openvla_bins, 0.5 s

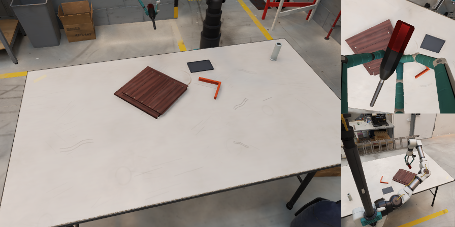R -77 -500 1276, 9 68 73, 100 -7 -6, 19, tips 0 -35 199, 9 3 196, 0 4 198. Base. Camera 1783, 1 -66 -76

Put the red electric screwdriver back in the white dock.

204 125 144 142 183 133 28 128 128 128 128 128 128 128 128 128 128 128 128
